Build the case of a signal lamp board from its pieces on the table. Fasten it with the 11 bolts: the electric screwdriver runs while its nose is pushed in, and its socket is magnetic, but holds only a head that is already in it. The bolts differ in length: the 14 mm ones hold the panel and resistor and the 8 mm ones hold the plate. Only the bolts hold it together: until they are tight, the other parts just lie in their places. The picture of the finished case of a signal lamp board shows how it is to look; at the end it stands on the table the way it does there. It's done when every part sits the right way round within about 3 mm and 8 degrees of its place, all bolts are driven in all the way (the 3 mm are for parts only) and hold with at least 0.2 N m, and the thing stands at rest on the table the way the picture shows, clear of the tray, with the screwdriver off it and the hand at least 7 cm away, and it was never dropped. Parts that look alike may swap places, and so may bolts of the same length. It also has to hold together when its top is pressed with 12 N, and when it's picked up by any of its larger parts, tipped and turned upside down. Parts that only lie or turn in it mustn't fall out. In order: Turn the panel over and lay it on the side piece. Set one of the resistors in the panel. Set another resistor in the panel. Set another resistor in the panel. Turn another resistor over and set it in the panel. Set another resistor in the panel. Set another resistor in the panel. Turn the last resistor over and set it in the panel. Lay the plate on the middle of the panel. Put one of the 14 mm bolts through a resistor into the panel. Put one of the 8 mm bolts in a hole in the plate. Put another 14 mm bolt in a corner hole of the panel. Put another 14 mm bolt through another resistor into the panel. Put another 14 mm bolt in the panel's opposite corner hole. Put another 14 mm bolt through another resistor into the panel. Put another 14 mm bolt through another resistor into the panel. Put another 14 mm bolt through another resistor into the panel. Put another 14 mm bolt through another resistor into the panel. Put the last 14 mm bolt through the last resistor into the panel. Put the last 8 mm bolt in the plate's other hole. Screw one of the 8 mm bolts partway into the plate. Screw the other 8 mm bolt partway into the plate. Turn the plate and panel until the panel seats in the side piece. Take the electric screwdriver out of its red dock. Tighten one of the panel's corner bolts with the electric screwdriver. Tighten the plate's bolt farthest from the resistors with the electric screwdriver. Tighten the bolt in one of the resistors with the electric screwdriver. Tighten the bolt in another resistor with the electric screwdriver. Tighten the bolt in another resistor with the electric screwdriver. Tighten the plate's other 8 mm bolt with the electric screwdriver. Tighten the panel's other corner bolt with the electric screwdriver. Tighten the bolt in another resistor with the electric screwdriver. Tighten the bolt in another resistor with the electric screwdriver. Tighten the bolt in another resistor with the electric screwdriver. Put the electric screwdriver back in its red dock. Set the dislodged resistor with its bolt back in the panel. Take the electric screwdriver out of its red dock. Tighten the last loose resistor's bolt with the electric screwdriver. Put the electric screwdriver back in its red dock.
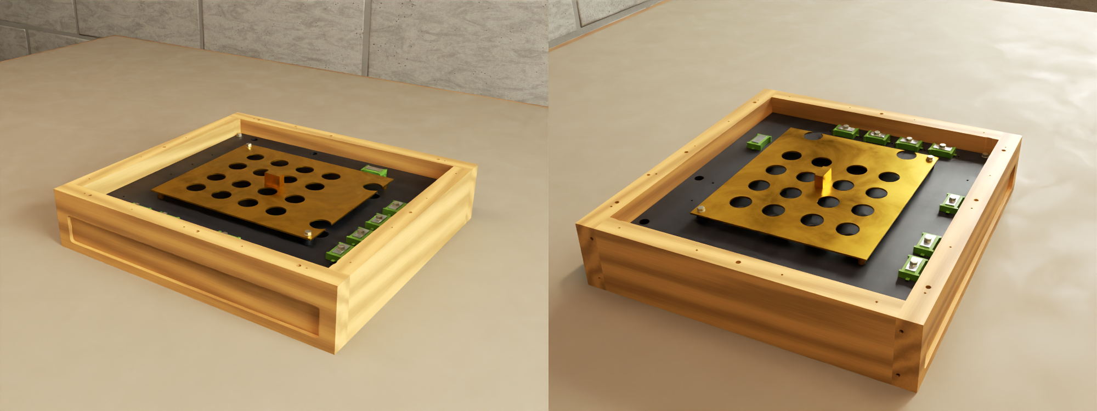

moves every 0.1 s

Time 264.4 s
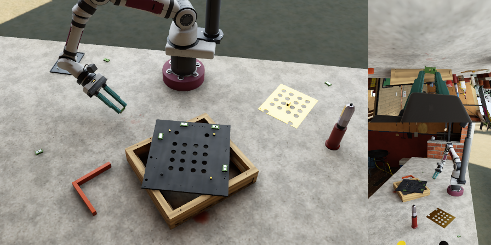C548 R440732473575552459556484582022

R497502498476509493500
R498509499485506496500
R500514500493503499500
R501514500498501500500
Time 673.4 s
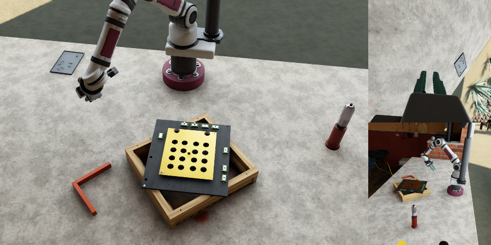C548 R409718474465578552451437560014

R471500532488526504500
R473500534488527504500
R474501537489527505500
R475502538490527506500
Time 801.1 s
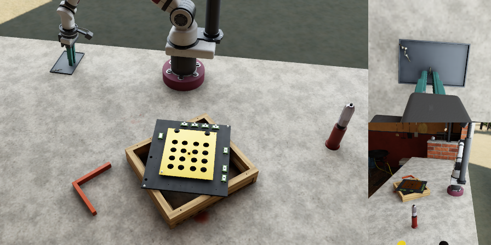C548 R375743552486599502520501598011

R500500500500500501489
hold
R500500500
hold
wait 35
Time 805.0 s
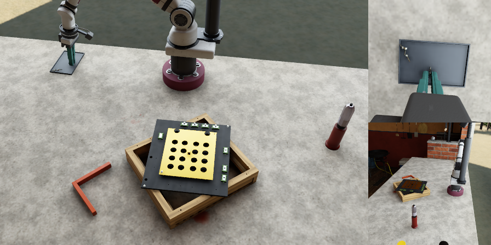C548 R375743552485599502520501598006

R500498500
R500493500
R500484500
R500474500
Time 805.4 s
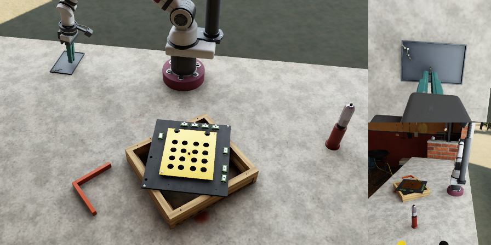C548 R375740552485599502520501598006

R500467499
R499464498500500499500
R499466495501498499500
R498470490502495499500
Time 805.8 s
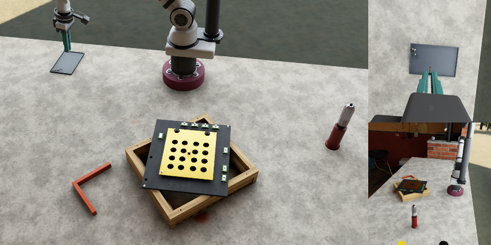C548 R375725550485599502519501598006

R498474484503492498500
R498479477504489498500
R497485470505485498500
R498492463506481498500
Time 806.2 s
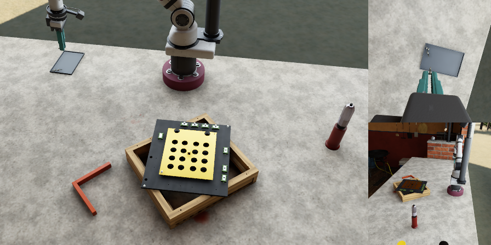C548 R374716541487599506503494600006

R499496457507478497500
R502498451508476497500
R504499448508475498500
R507499448508475498500
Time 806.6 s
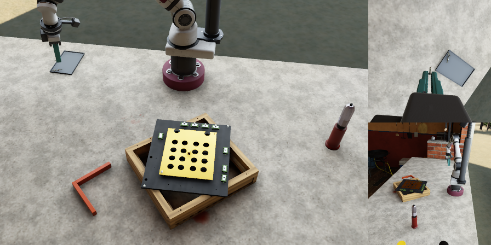C548 R376715518486598515464481591006

R509499448509475498500
R511500449509475499500
R512500449509475500500
R515500450510475500500
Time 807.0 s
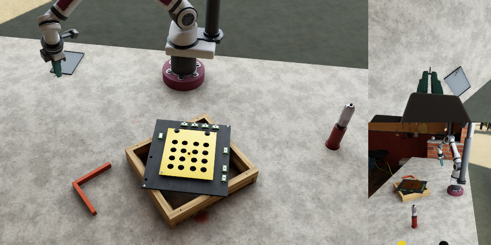C548 R381714497480595524434469568006

R517500450510475499500
R519501452510475500500
R522501453509475501500
R524500455510475501500
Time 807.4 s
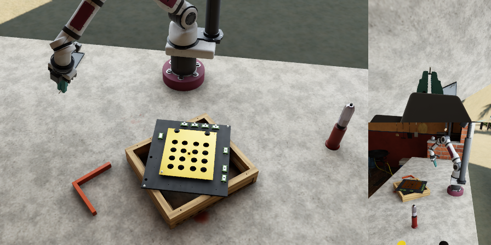C548 R390714476469591529415460534006

R526499456510475501500
R528500457510475502500
R529500457510475502500
R530500459510476503500
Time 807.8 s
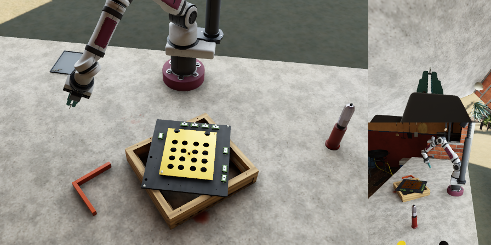C548 R402714458455584529411454494006

R532499461510475503500
R535498463510475504500
R537497465510476504500
R537497466510476505500
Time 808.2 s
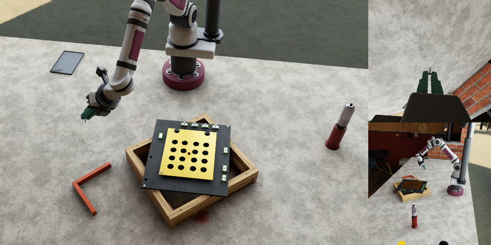C548 R418713443440576522424452456006

R538498468510475505500
R542499470510475506500
R544500472510476507500
R545499475509476507500
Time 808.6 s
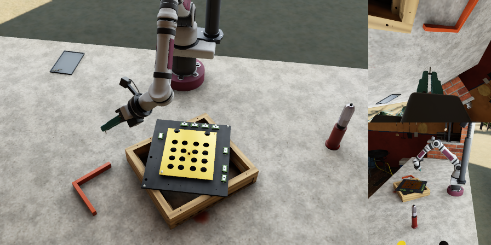C548 R436712431426567508451455426006

R546499477509475507500
R547499479509475507500
R549500481508476508500
R549500483508476508500
